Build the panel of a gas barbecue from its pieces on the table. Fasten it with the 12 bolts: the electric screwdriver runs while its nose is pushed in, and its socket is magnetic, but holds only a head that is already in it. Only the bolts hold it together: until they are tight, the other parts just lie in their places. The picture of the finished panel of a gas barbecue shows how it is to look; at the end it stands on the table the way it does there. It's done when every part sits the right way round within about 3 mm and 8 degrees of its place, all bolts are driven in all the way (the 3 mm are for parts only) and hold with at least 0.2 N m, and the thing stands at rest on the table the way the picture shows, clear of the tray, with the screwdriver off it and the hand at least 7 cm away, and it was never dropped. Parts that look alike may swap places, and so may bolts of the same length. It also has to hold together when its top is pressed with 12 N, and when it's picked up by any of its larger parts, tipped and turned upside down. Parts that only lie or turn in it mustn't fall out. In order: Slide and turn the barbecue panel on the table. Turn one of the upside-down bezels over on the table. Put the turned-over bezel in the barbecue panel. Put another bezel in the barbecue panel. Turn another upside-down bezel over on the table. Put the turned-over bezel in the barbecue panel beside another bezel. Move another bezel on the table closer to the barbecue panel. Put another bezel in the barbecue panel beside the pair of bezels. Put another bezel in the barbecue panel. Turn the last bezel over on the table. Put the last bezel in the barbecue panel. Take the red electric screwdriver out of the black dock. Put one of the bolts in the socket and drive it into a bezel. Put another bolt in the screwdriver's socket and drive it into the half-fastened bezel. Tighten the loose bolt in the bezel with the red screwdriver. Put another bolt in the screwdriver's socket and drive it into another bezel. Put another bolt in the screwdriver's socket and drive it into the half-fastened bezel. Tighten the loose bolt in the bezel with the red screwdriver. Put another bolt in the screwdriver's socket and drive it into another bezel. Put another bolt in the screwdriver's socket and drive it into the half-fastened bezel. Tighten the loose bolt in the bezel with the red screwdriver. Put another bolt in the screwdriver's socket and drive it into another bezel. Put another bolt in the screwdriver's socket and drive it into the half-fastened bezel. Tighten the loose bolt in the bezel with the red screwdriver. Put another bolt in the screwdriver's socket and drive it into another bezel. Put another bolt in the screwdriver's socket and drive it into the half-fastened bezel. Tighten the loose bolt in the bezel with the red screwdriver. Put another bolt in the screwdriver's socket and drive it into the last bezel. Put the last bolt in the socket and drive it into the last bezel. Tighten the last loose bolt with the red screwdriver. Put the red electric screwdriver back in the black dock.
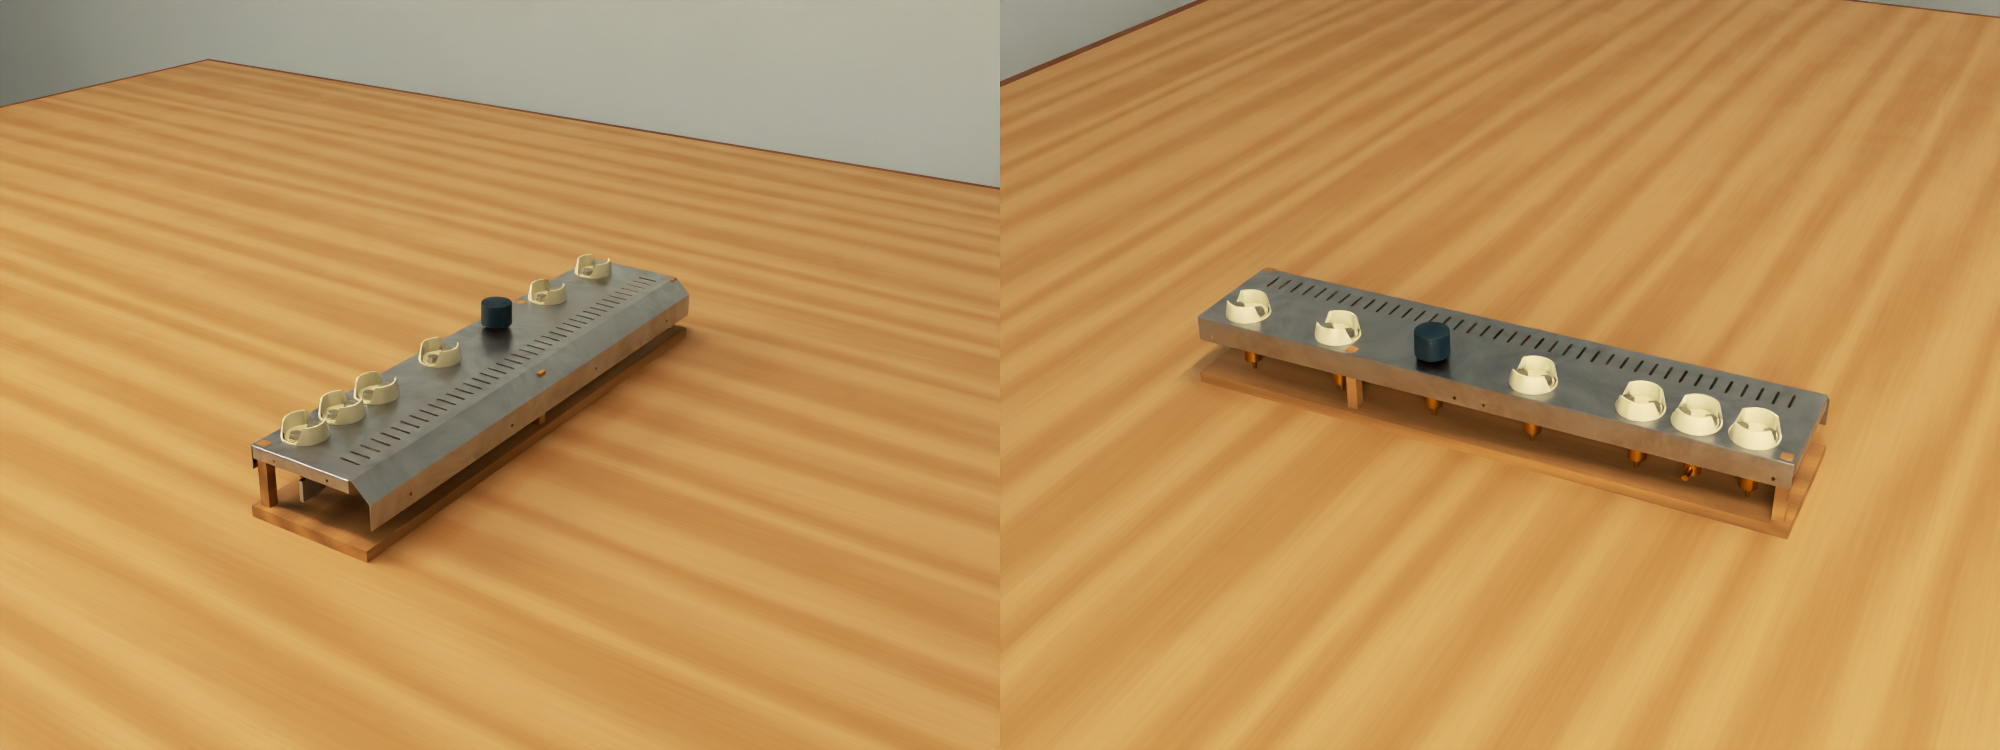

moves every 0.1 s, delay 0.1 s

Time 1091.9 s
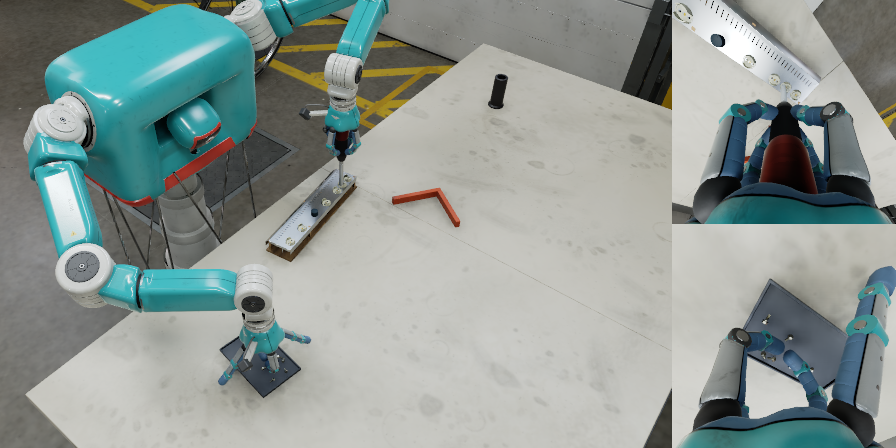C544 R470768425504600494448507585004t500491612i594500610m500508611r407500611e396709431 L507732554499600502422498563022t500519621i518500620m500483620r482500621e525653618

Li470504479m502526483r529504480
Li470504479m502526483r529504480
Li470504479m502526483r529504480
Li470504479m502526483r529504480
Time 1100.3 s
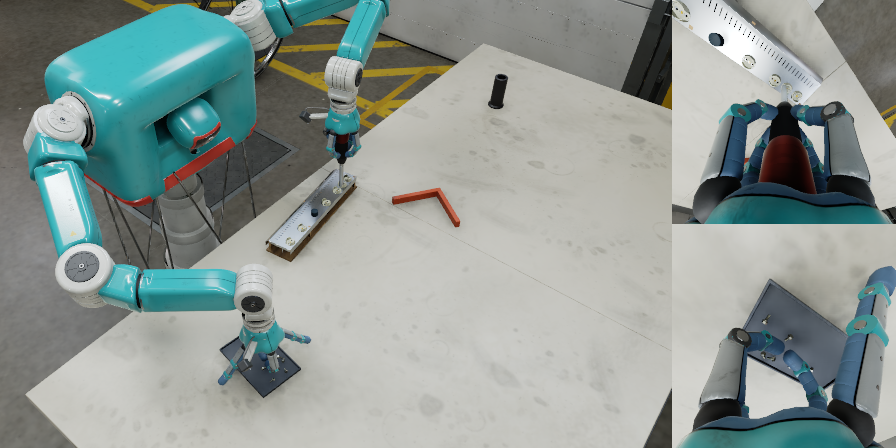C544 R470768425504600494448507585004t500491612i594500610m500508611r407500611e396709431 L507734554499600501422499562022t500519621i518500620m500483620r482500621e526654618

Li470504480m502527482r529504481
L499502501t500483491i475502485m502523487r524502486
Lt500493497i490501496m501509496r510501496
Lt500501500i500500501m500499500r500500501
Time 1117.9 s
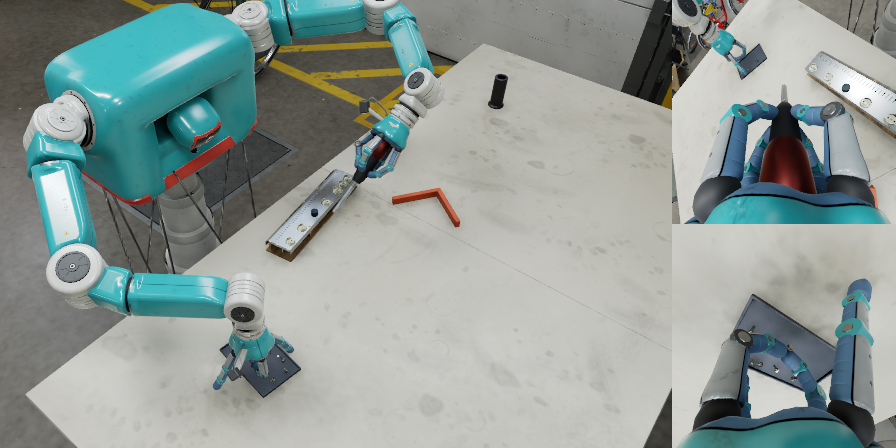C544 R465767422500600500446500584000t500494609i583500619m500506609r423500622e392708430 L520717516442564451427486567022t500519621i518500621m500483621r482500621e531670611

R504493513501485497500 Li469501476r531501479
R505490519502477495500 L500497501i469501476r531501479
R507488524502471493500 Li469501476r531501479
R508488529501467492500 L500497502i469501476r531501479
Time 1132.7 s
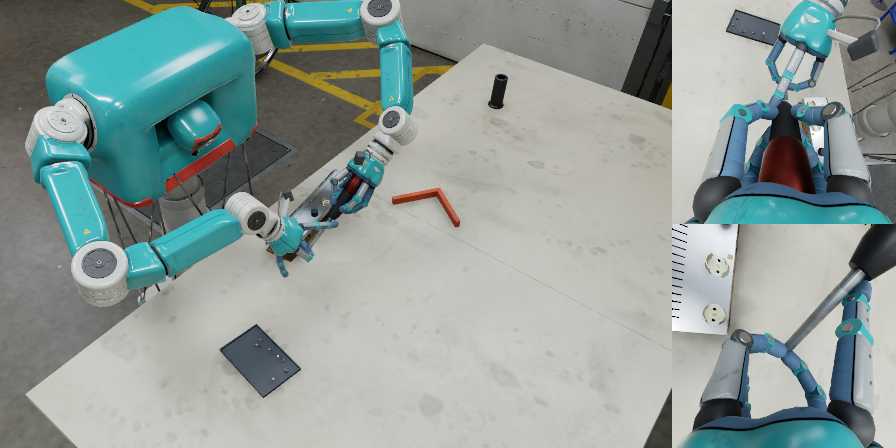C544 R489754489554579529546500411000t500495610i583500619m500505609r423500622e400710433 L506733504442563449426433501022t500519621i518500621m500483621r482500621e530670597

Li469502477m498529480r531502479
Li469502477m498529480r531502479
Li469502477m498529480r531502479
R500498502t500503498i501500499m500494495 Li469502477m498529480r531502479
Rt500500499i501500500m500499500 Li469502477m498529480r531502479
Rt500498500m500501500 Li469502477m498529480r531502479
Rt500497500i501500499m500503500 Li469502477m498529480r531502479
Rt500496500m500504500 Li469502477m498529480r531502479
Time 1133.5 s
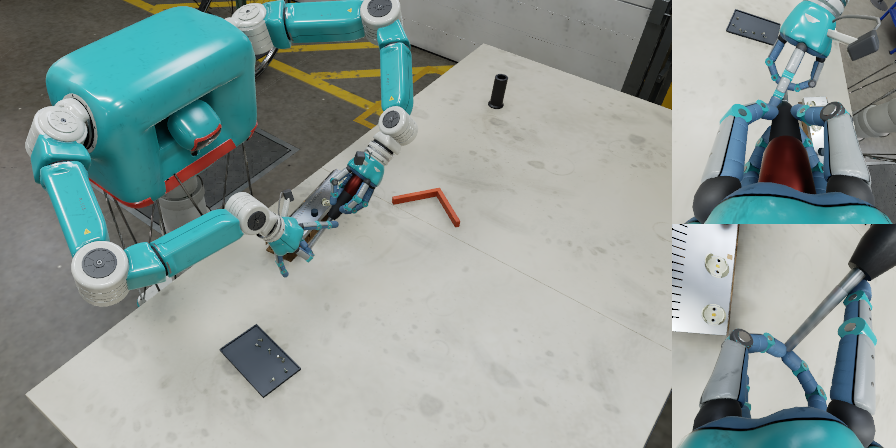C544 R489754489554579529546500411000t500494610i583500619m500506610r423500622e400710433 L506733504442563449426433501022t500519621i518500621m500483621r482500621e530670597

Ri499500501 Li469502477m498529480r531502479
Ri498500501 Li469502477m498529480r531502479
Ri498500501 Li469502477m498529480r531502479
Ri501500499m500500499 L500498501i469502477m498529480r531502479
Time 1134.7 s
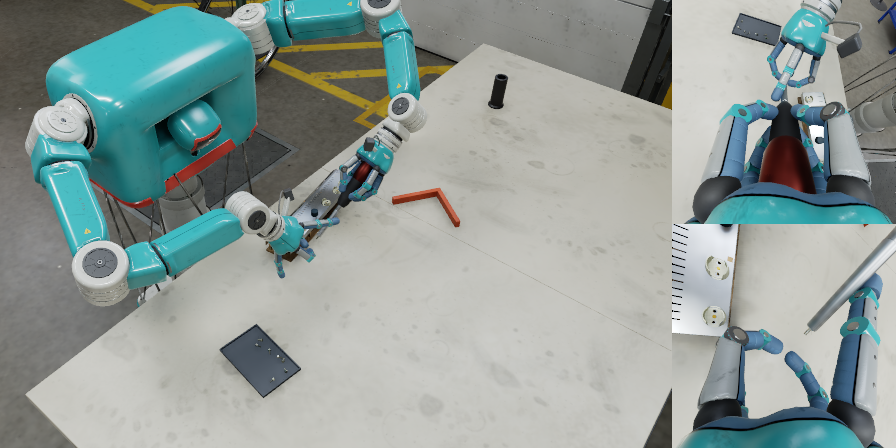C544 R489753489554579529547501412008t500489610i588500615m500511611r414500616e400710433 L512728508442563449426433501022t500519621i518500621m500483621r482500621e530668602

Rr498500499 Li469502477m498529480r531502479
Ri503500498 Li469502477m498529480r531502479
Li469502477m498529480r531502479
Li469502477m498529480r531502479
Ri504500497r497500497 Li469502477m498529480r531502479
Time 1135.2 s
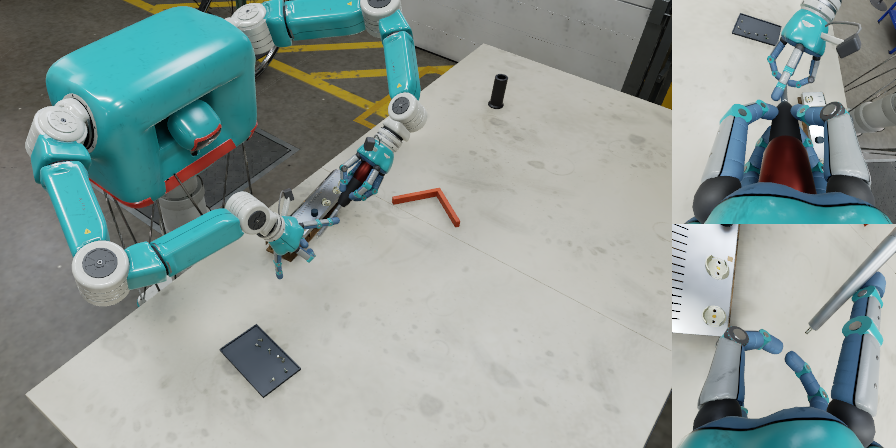C544 R489753489554579529547501412008t500489611i590500614m500511611r411500614e400710433 L512728508442563449426433501022t500519621i518500621m500483621r482500621e530667602

Ri504500496m500501500r495500496 Li469502477m498529480r531502479
Rr494500495 Li469502477m498529480r531502479
Rt500499500i503500497 Li469502477m498529480r531502479
Rr497500498 Li469502477m498529480r531502479
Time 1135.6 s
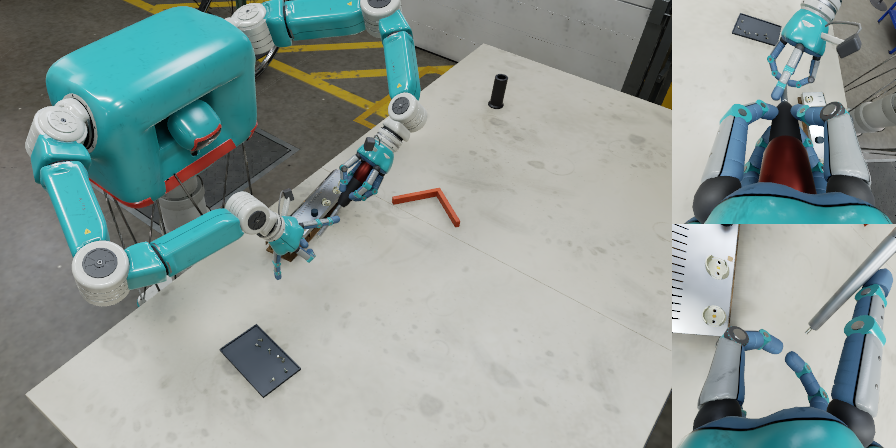C544 R489753489554579529547501412009t500489611i592500612m500511611r407500611e400710433 L512728508442563449426433501022t500519621i518500621m500483621r482500621e530668602

Ri506500495 Li469502477m498529480r531502479
Li469502477m498529480r531502479
Ri503500497 Li469502477m498529480r531502479
Ri501500499 Li469502477m498529480r531502479
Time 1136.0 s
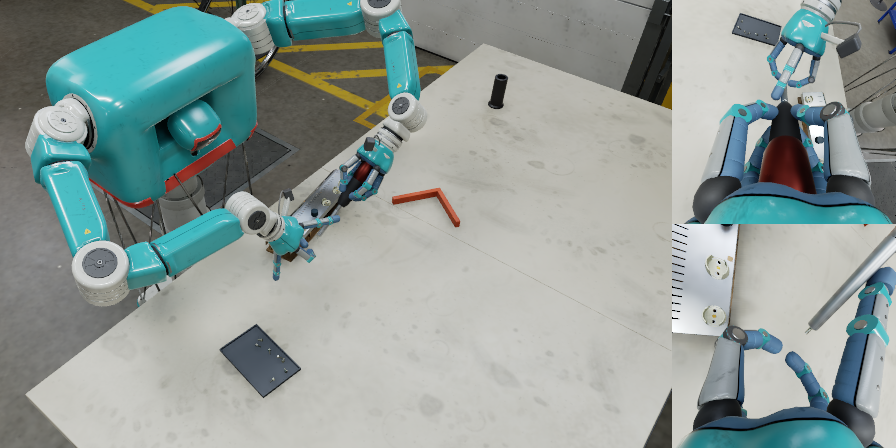C544 R489753489554579529547501412010t500488611i595500610m500512611r404500608e400710433 L512728508442563449426433501022t500519621i518500621m500483621r482500621e530668602

Ri501500499 Li469502477m498529480r531502479
Ri503500497 Li469502477m498529480r531502479
Ri503500497 Li469502477m498529480r531502479
Li469502477m498529480r531502479
Li469502477m498529480r531502479
Ri502500498 Li469502477m498529480r531502479
Li469502477m498529480r531502479
Ri503500497 Li469502477m498529480r531502479
Li469502477m498529480r531502479
Li469502477m498529480r531502479
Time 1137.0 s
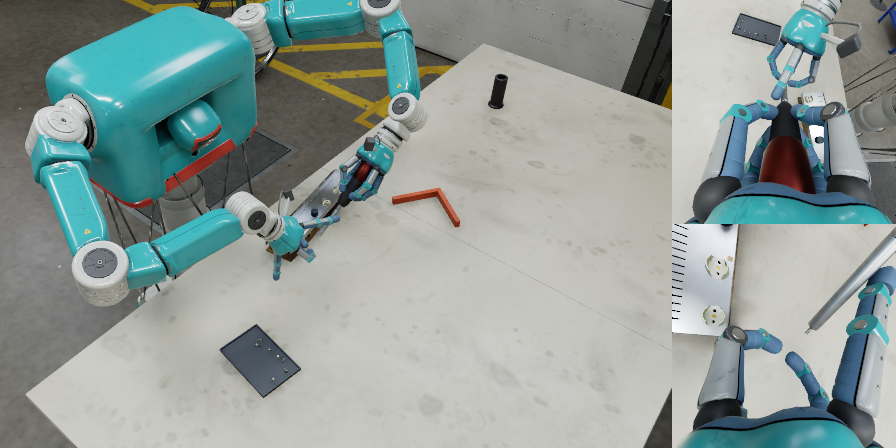C544 R489753489554579529547501412010t500488611i594500610m500512611r404500609e400710433 L512728508442563449426433501022t500519621i518500621m500483621r482500621e530668602

Ri502500498 Li469502477m498529480r531502479
Li469502477m498529480r531502479
Li469502477m498529480r531502479
Li469502477m498529480r531502479
Li469502477m498529480r531502479
Li469502477m498529480r531502479
Li469502477m498529480r531502479
Li469502477m498529480r531502479
Li469502477m498529480r531502479
Li469502477m498529480r531502479
Li469502477m498529480r531502479
Li469502477m498529480r531502479
Li469502477m498529480r531502479
Li469502477m498529480r531502479
Li469502477m498529480r531502479
Li469502477m498529480r531502479
Li469502477m498529480r531502479
Li469502477m498529480r531502479
Li469502477m498529480r531502479
Li469502477m498529480r531502479
Li469502477m498529480r531502479
Li469502477m498529480r531502479
Li469502477m498529480r531502479
Li469502477m498529480r531502479
Li469502477m498529480r531502479
Li469502477m498529480r531502479
Li469502477m498529480r531502479
Li469502477m498529480r531502479
Li469502477m498529480r531502479
Li469502477m498529480r531502479
Li469502477m498529480r531502479
Li469502477m498529480r531503479
Li469502477m498529480r531503479
Li469502477m498529480r531503479
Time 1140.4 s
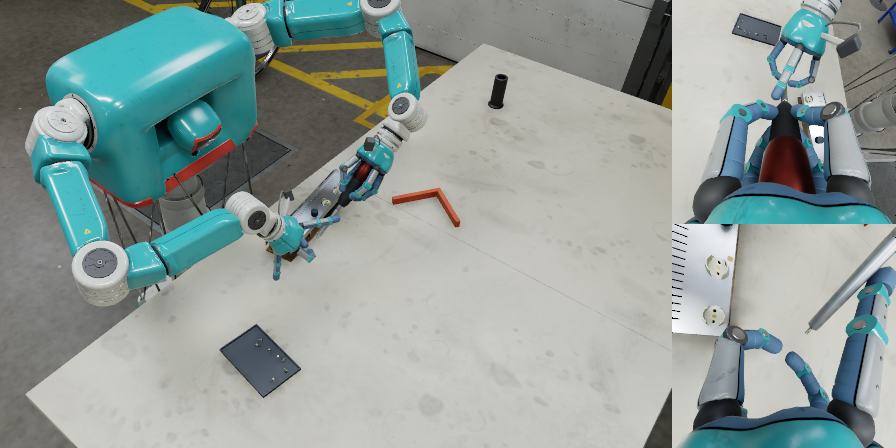C544 R489753489554579529547501412010t500488611i594500611m500512611r404500609e400710433 L512728508442563449426433501022t500519621i518500621m500483621r482500621e530668602

Li469502477m498529480r531503479
Li469502477m498529480r531503479
Li469502477m498529480r531503479
Li469502477m498529480r531503479
Li469502477m498529480r531503479
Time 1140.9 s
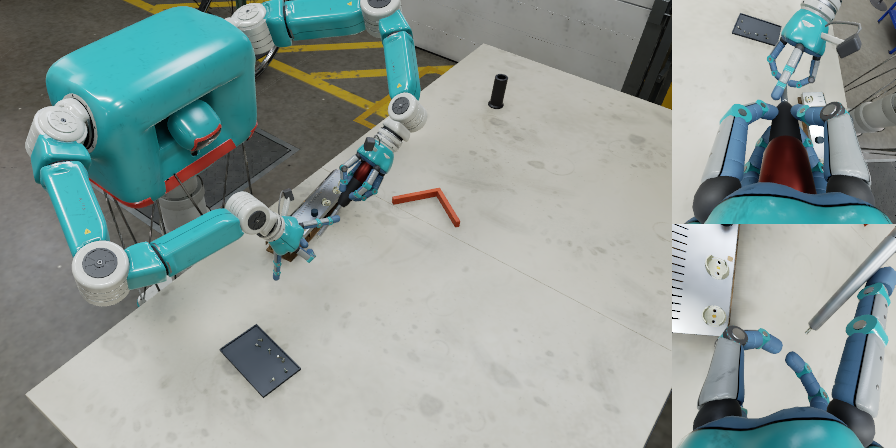C544 R489753489554579529547501412010t500488611i594500611m500512611r404500609e400710433 L512728508442563449426433501022t500519621i518500621m500483621r482500621e530668602

Li469502477m498529480r531503479
Li469502477m498529480r531503479
Li469502477m498529480r531503479
Li469502477m498529480r531503478
Li469502477m498529480r531503478
Li469502477m498529480r531503479
Li469502477m498529480r531503479
Li469502477m498529480r531503479
Li469502477m498529480r531503478
Li469502477m498529480r531503478
Li469502477m498529480r531503479
Li469502477m498529480r531503479
Li469502477m498529480r531503478
Li469502477m498529480r531503478
Li469502477m498529479r531503478
Li469502477m498529480r531503479
Li469502477m498529480r531503479
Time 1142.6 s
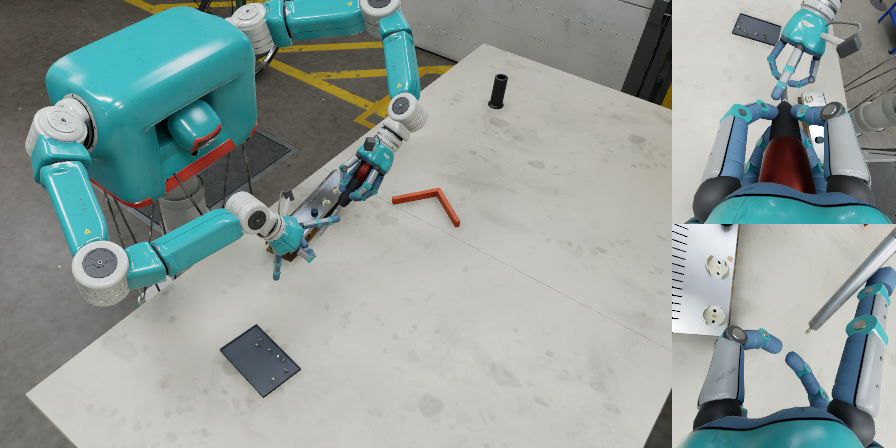C544 R489753489554579529547501412010t500488611i594500611m500512611r404500609e400710433 L512728508442563449426433501022t500519621i518500621m500483621r482500621e530668602

Li469502477m498529480r531503478
Li469502477m498529480r531503478
Li469502477m498529480r531503478
Li469503477m498529479r531503478
Li469503477m498529479r531503478
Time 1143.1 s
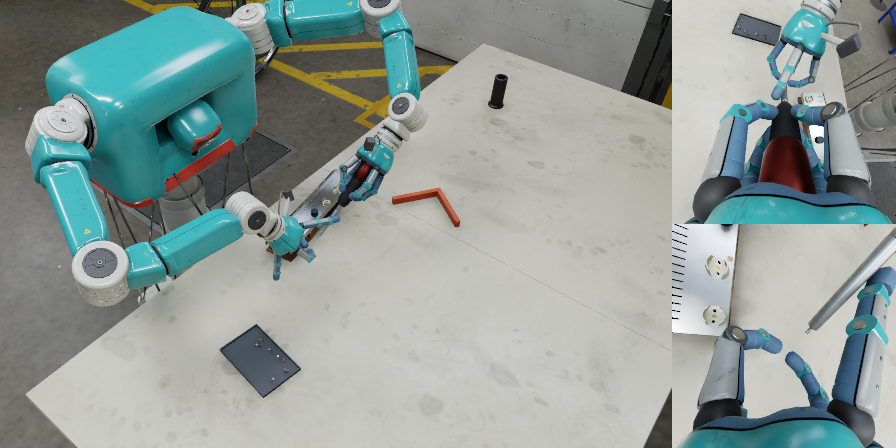C544 R489753489554579529547501412010t500488611i594500611m500512611r404500609e400710433 L512728508442563449426433501022t500519621i518500621m500483621r482500621e530668602

Li469503477m498529480r531503478
Li469503477m498529480r531503478
Li469503477m498529480r531503478
Li469503477m498529480r531503478
Li469503477m498529480r531503478
Li469503477m498529480r531503478
Li469503477m498529480r531503478
Li469503477m498529480r531503478
Li469503477m498529480r531503478
Li469503477m498529480r531503478
Li469503477m498529480r531503478
Li469503477m498529480r531503478
Li469503477m498529480r531503478
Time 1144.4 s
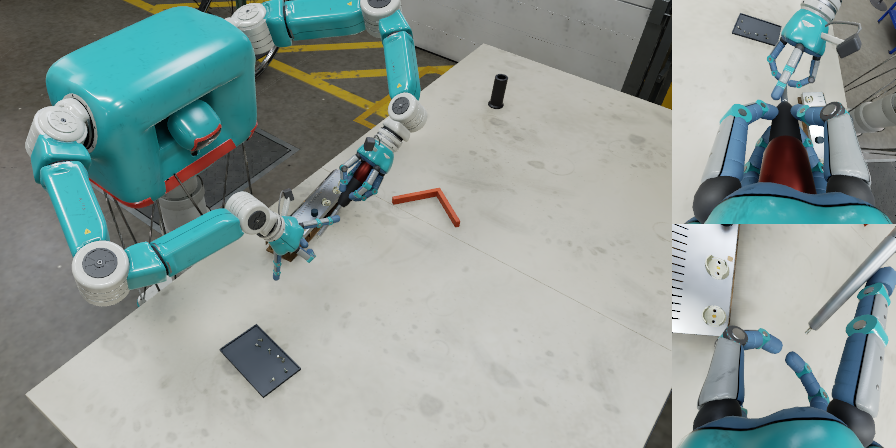C544 R489753489554579529547501412010t500488611i594500611m500512611r404500609e400710433 L512728508442563449426433501022t500519621i518500621m500483621r482500621e530668602

Li469503477m498529480r531503478
Li469503477m498529480r531503478
Li469503477m498529480r531503478
Li469503477m498529480r531503478
Li469503477m498529480r531503478
Li469503477m497529480r531503478
Li469503477m497529480r531503478
Li469503477m497529480r531503478
Li469503477m497529480r531503478
Li469503477m497529480r531503478
Li469503477m497529480r531503478
Li469503477m497529480r531503478
Li469503477m497529480r531503478
Li469503477m497529480r531503478
Li469503477m497529480r531503478
Li469503477m497529480r531503478
Li469503477m497529480r531503478
Li469503477m497529480r531503478
Li469503477m497529480r531503478
Li469503477m497529480r531503478
Li469503477m497529480r531503478
Li469503477m497529480r531503478
Li469503477m497529480r531503478
Li469503477m497529480r531503478
L500497501i469503477m497529480r531503478
R497497499 L502495503i469503477m497529480r531503478
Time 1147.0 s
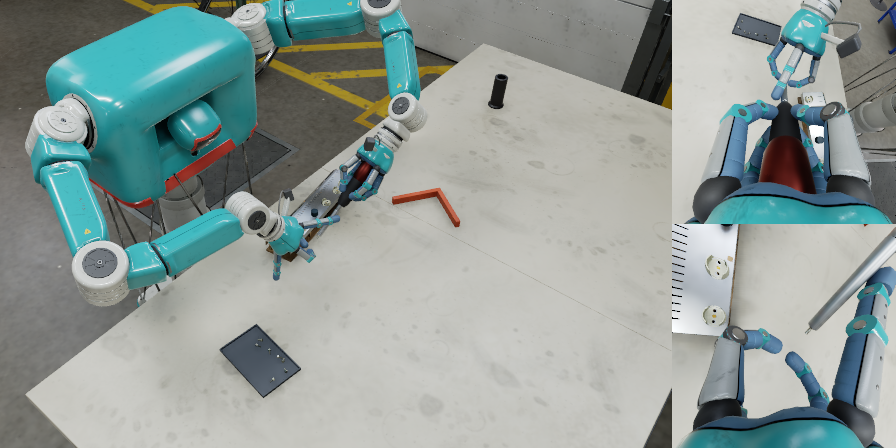C544 R489753489554579529547501412010t500488611i594500611m500512611r404500609e400710433 L512728508442563449426433501022t500519621i518500621m500483621r482500621e530668602

R495496495499500500500 L503493506500501498500i469503477m497529480r531503478e499493503
R492495487498499501500 L503489511500503495500i469503477m497529480r531503478
R489495479497499503500m500499500 L502486516500505492500i469503477m497529480r531503478
R488496471495498505500t500502499i501500499m500496498r501500501 L500485523501507487500i469503477m497529480r531503478
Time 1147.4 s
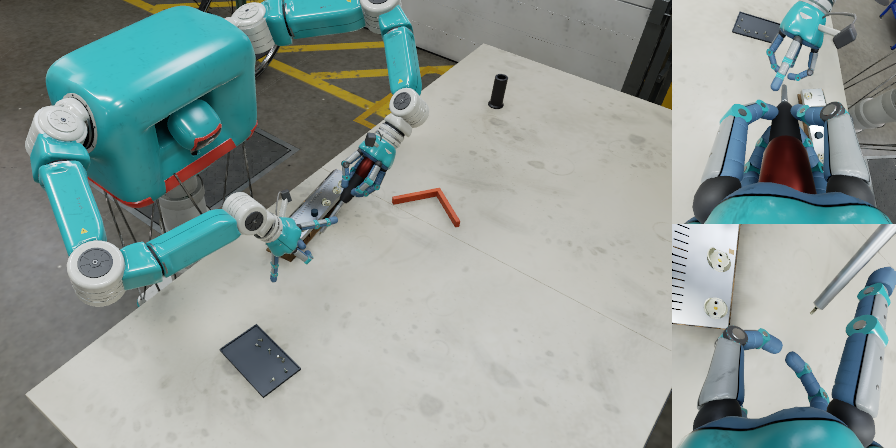C544 R487753486553580528547500412010t500488611i594500611m500512611r404500609e398708432 L513725510443565450424436502022t500519621i518500621m500483621r482500621e529665604

R489498464492498506500t500504497i499500501m500493495r503500503 L497486527502510482500i469503477m497529480r531503478
R489501458491497507500t500507496i496500503m500490493r506500505 L494487527503513480500i469503477m497529480r531503478
R489502455491497508500t500504498i495500504m500495497r506500505 L492490527504515480500i469503477m497529480r531503478e490471509
R490504455490497509500t500504499i495500504m500495498r506500504 L490493527505516480500i469503477m497529480r531503478
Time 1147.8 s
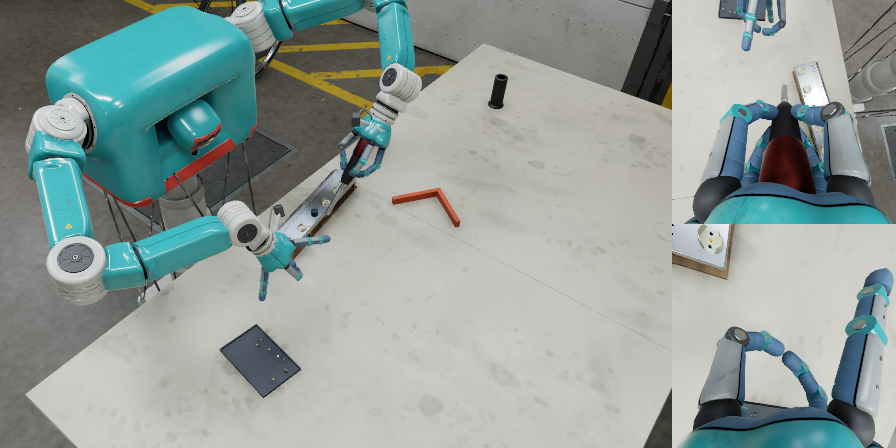C544 R482752471545587521550495414000t500492608i592500612m500505607r407500611e393701427 L512721521454579459411456513022t500519621i518500621m500483621r482500621e526654611

R491506456490497509500t500501501i494500504m500499501r505500504 L490495528506516480500i469503477m497529480r531503478
R491509457491497509500t500497503i505500496m500505504r494500495 L490499528507516481500i469503477m497529480r531503478
R491509456491497509500i506500495m500505504 L490501526508517482500i469503477m497529480r531503478
R491509456491497509500i507500495r495500496 L489503525509518483500i469503477m497529480r531503478
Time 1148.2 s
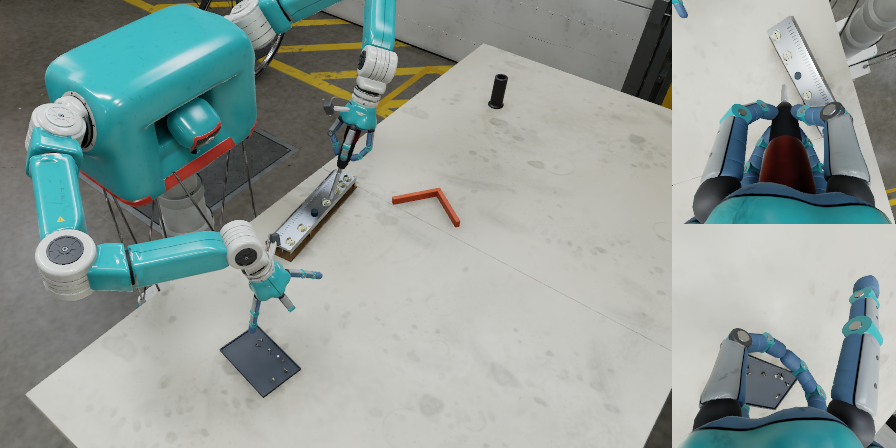C544 R478756451532594510555490417000t500493609i587500616m500505608r411500614e392696426 L509720534473593476407481533022t500519621i518500621m500483621r482500621e522644614

R491510457491496509500t500500501i506500495r497500497 L489505524509517484500i469503477m497529480r531503478
R491512458491496509500r497500497 L489506522509516487500i469503477m497529480r531503478e492487492
R492513460492497508500 L491506519508513490500i469503477m497529480r531503478
R493511465493498507500i501500499r498500498 L494505513506509493500i469503477m497529480r531503478
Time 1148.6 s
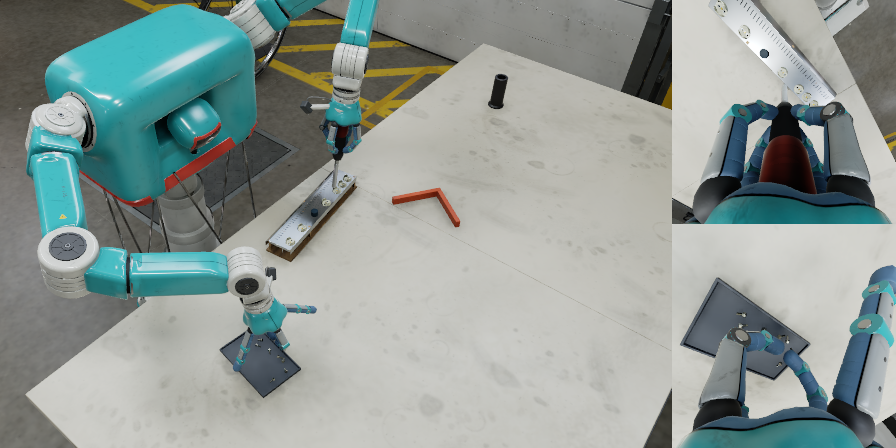C544 R474762431519598499562487422004t500491611i596500609m500509611r407500611e393695426 L505723544492599493416497555022t500519621i518500621m500483621r482500621e519638612

R494508471494498506500 L496502508504506495500i469503477m497529480r531503478
R496506480496498504500 Li469503477m497529480r531503478
R497504489497499502500r498500498 L499498501i469503477m497529480r531503478
R498501496 Li469503477m497529480r531503478
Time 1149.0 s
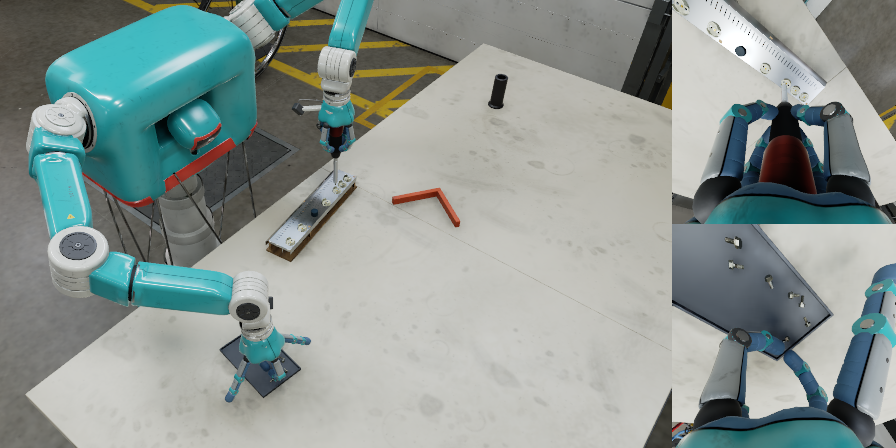C544 R472767418510599491565487425004t500491611i596500608m500509611r407500612e396696427 L504725548499600500422499563022t500519621i518500621m500483621r482500621e518636610

Rr498500498 Li469503477m497529480r531503478
R499499500500500500500r498500498 Li469503477m497529480r531503478
Rr498500498 Li469503477m497529480r531503478
Rr498500498 Li469503477m497529480r531503478
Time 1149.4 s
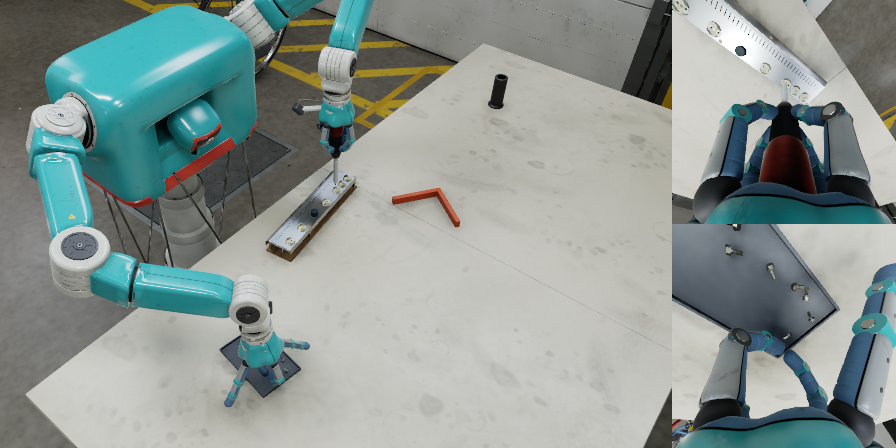C544 R471767416509599490566486426004t500491611i596500608m500509611r409500613e396696428 L504725548499600500422499562022t500519621i518500621m500483621r482500621e518636610

Lt500479488i469503478m497529480r531503478
R500497501r496500497 Li469503478m497529480r531503478
Li469503478m497529480r531503478
Li469503477m497529480r531503478
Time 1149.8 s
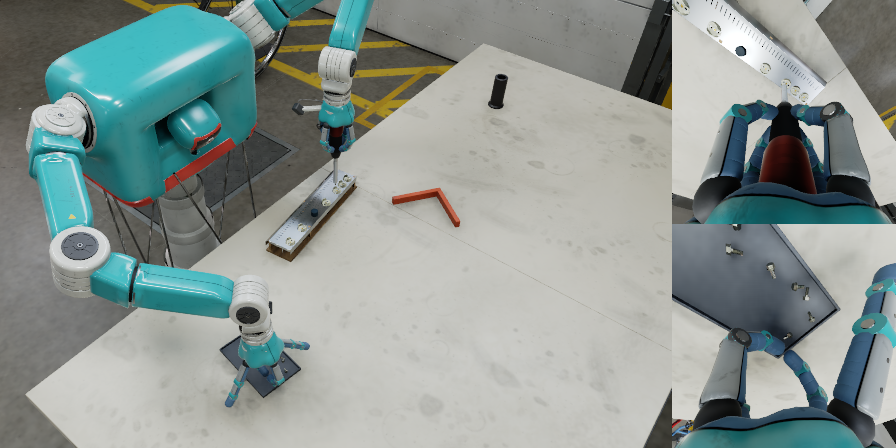C544 R471767416509599490566486426004t500491611i596500608m500509611r409500613e396696428 L504726548499600500422499562022t500519621i518500621m500483621r482500621e518636610

Rr497500497 Li469503478m497529480r531503478
Rr497500497 Li469503478m497529480r531503478
Rr497500497 Li469503478m497529480r531503478
Li469503478m497529480r531503478
Li469503478m497529480r531503478
Li469503478m497529480r531503478
Li469503478m497529480r531503478
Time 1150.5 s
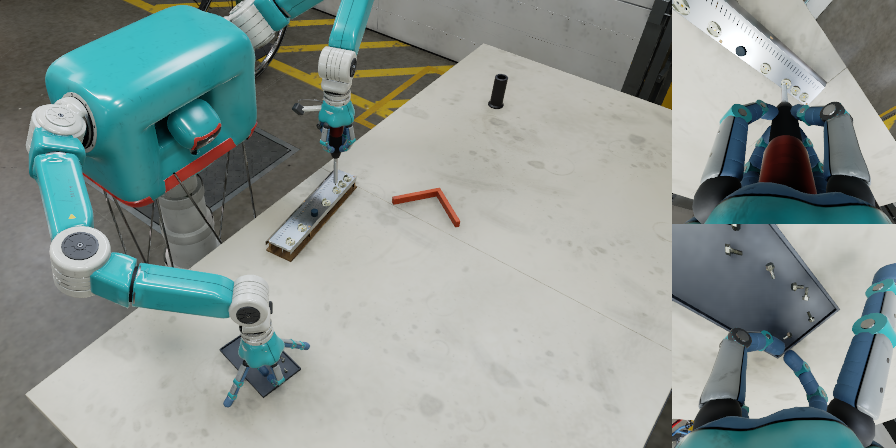C544 R471767416509599490566486426004t500491611i596500608m500509611r407500611e396696428 L504726548499600500422499562022t500519621i518500621m500483621r482500621e518636610

Li469503478m497529480r531503478
Li469503478m497529480r531503478
Li469503478m497529480r531503478
Li469503478m497529480r531503478
Li469503478m497529480r531503478
Li469503478m497529480r531503478
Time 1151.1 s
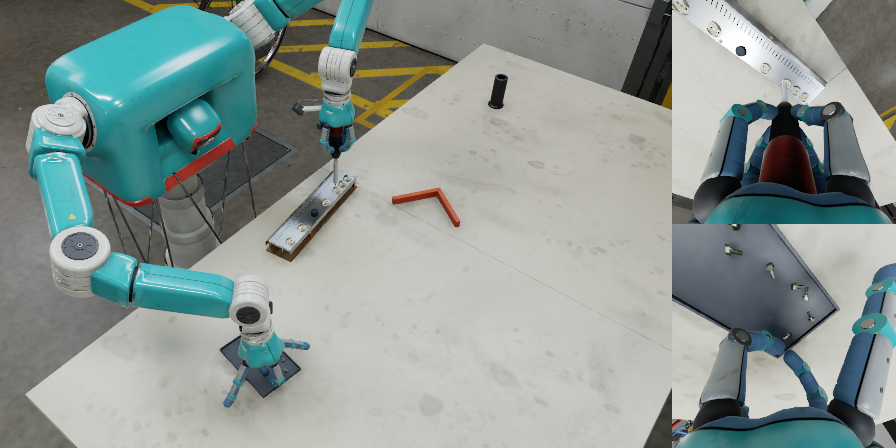C544 R471767416509599490566486426004t500491611i596500608m500509611r407500611e396696428 L504726548499600500422499562022t500519621i518500621m500483621r482500621e518636610

Li469503478m497529480r531503478
Li469503478m497529480r531503478
Li469503478m497529480r531503478
Li469503478m497529480r531503478
Li469503478m497529480r531503478
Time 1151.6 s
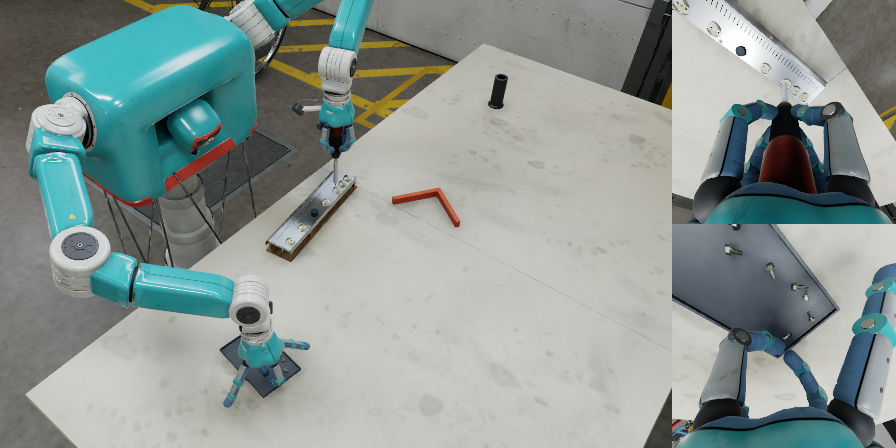C544 R471767416509599490566486426004t500491611i596500608m500509611r407500611e396696428 L504726548499600500422499562022t500519621i518500621m500483621r482500621e518636610

Li470503478m497529480r531503478
Li470503478m497529480r531503478
Li470503478m497529480r531503478
Li469503478m497529480r531503478
Li469503478m497529480r531503478
Li470503478m497529480r531503478
Li470503478m497529480r531503478
Li470503478m497529480r531503478
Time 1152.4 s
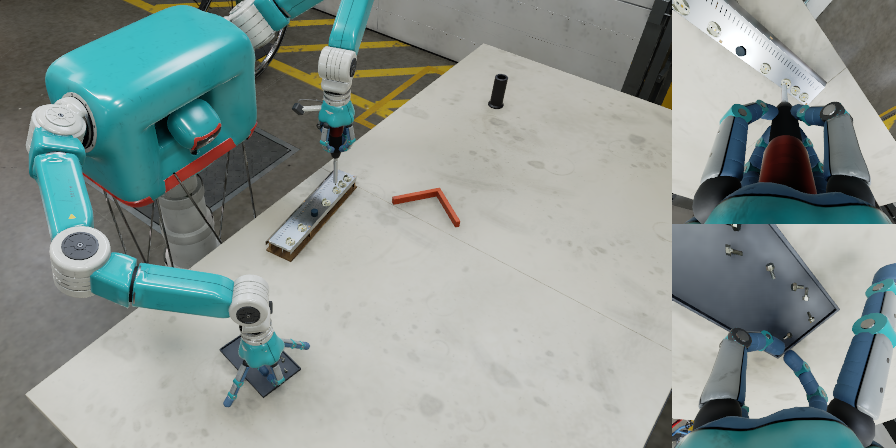C544 R471767416509599490566486426004t500491611i596500608m500509611r407500611e396696428 L504726548499600500422499562022t500519621i518500621m500483621r482500621e518636610

Li470503478m497529480r531503478
Li470503478m497529480r531503478
Li470503478m497529480r531503478
Li470503478m497529480r531503478
Li470503478m497529480r531503478
Li470503478m497528480r531503478
Li470503478m497528480r531503478
Li470503478m497529480r531503478
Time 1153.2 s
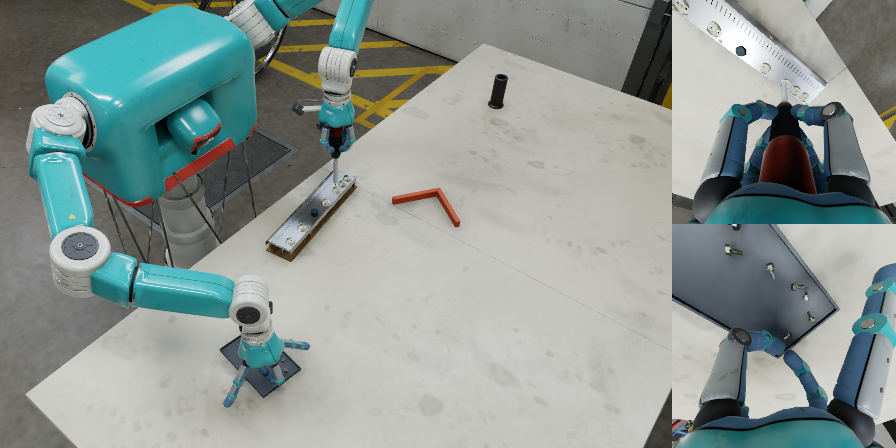C544 R471767416509599490566486426004t500491611i596500608m500509611r407500611e396696428 L504726548499600500422499562022t500519621i518500621m500483621r482500621e518636610

Li470503478m497529480r531503478
Li470503478m497528480r531503478
Li470503478m497528480r531503478
Li470503478m497528480r531503478
Li470503478m497528480r531503478
Li470503478m497528480r531503478
Li470503478m497528480r531503478
Li470503478m497528480r531503478
Li470503478m497528480r531503478
Li470503478m497528480r531503478
Li470503478m497528480r531503478
Li470503478m497528480r531503478
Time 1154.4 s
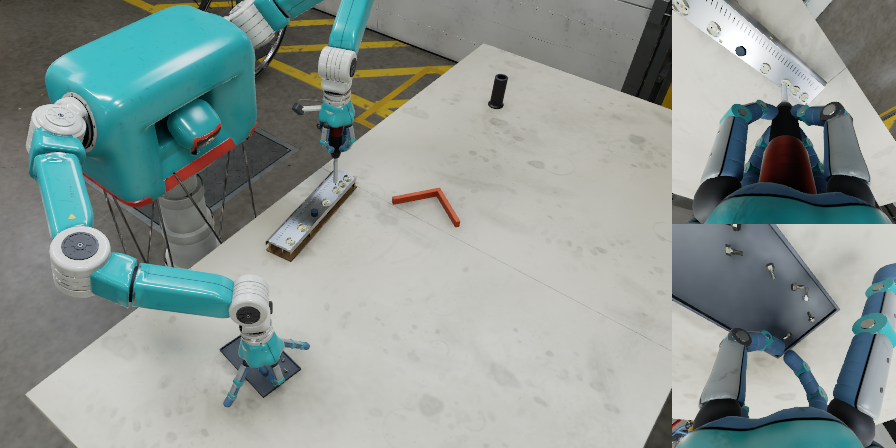C544 R471767416509599490566486426004t500491611i596500608m500509611r407500611e396696428 L504726548499600500422499562022t500519621i518500621m500483621r482500621e518636610

Li470503478m497528480r531503478
Li470503478m497528480r531503478
Li470503478m497528480r531503478
Li470503478m497528480r531503478
Li470503478m497528480r531503478
Li470503478m497528480r531503478
Li470503478m497528480r531503478
Li470503478m497528480r531503478
Li470503478m497528480r531503478
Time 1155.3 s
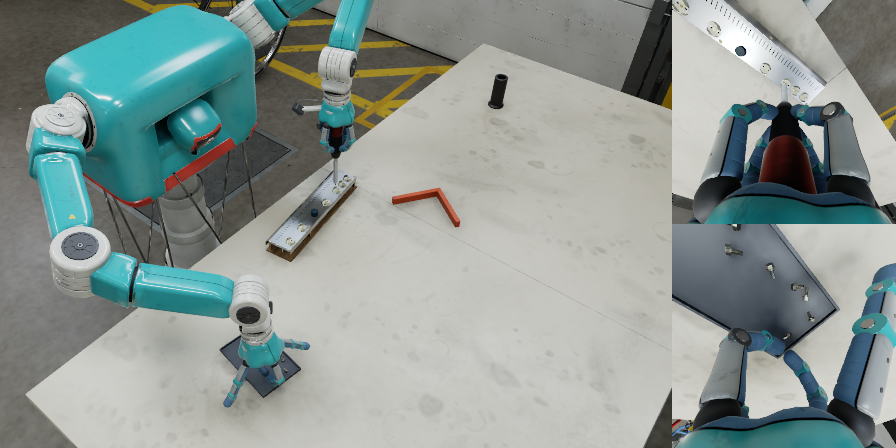C544 R471767416509599490566486426004t500491611i596500608m500509611r407500611e396696428 L504726548499600500422499562022t500519621i518500621m500483621r482500621e518636610

Li470503478m497528480r531503478
Li470503478m497528480r531503478
Li470503478m497528480r531503478
Li470503478m497528480r531503478
L499500500i470503478m497528480r531503478
L499502500i470503478m497528480r531503478
L499503501i470503478m497528480r531503478
L499503501i470503478m497528480r531503478
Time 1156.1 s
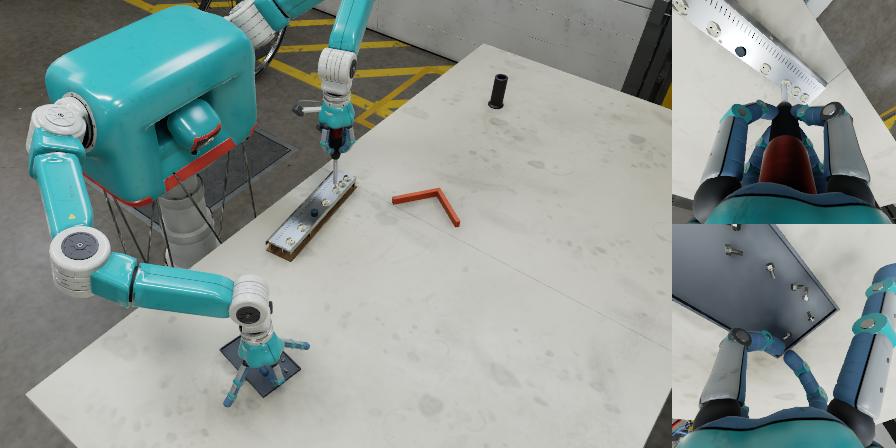C544 R471767416509599490566486426004t500491611i596500608m500509611r407500611e396696428 L504727548499600500422499562022t500519621i518500621m500483621r482500621e518637609

L499504501i470503478m497528480r531503478
L499504501i470503478m497528480r531503478
L500503501i470503478m497528480r531503478
L500502501i470503478m497528480r531503478
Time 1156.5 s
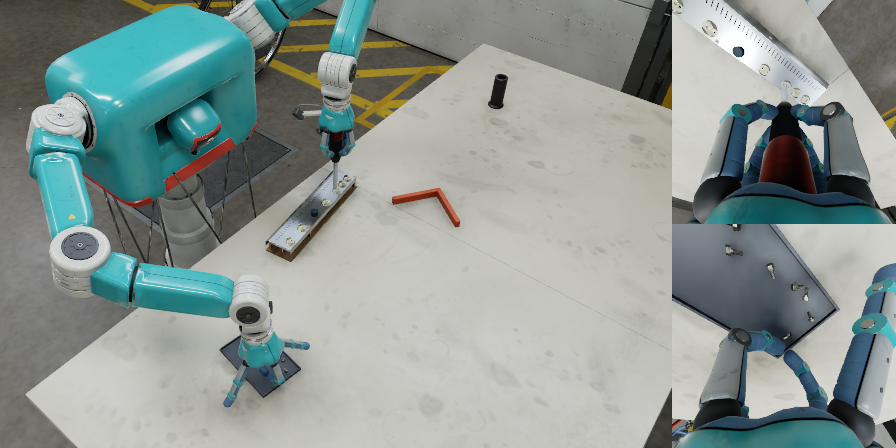C544 R471767416509599490566486426004t500491611i596500608m500509611r407500611e396696428 L504729548499600500422499562022t500519621i518500621m500483621r482500621e519638608

L500501500i470503478m497528480r531503478
Li470503478m497528480r531503478
L499498501i470503478m497528480r531503478
Li470503478m497528480r531503478
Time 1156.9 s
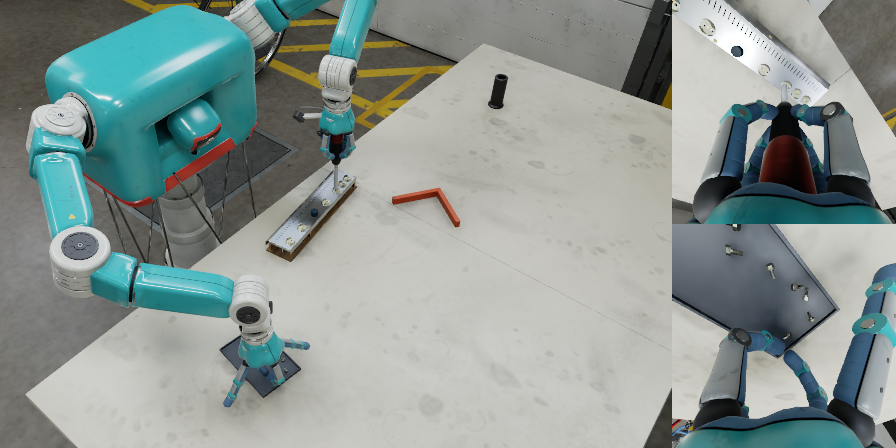C544 R471767416509599490566486426004t500491611i596500608m500509611r407500611e396696428 L504730548499600500422499562022t500519621i518500621m500483621r482500621e519638608

Li470503478m497528480r532503478
Li470503478m497528480r532503478
Li470503478m497528480r531503478
Li470503478m497528480r531503478
Li470503478m497528480r531503478
Li470503478m497528480r532503478
Li470503478m497528480r532503478
Li470503478m497528480r532503478
Lt499479487i470503478m497528480r531503478
Li470503478m497528480r531503478
Li470503478m497528480r532503478
Li470503478m497528480r532503478
Li470503478m497528480r532503478
Li470503478m497528480r532503478
Li470503478m497528480r532503478
Li470503478m497528480r532503478
Li470503478m497528480r532503478
Li470503478m497528480r532503478
Li470503478m497528480r532503478
Li470503478m497528480r532503478
Li470503478m497528480r532503478
Li470503478m497528480r532503478
Li470503478m497528480r532503478
Li470503478m497528480r532503478
Li470503478m497528480r532503478
Li470503478m497528480r532503478
Li470503478m497528480r532503478
Li470503478m497528480r532503478
Li470503478m497528480r532503478
Li470503478m497528480r532503478
Li470503478m497528480r532503478
Li470503478m497528480r532503478
Li470503478m497528480r532503478
Li470503478m497528480r532503478
Li470503478m497528480r532503478
Li470503478m497528480r532503478
Li470503478m497528480r532503478
Li470503478m497528480r532503478
Li470503478m497528480r532503478
Li470503478m497528480r532503478
Li470503478m497528480r532503478
Li470503478m497528480r532503478
Li470503478m497528480r532503478
Li470503478m497528480r532503478
Li470503478m497528480r532503478
Li470503478m497528480r532503478
Li470503478m497528480r532503478
Li470503478m497528480r532503478
L500500500i470503478m497528480r532503478
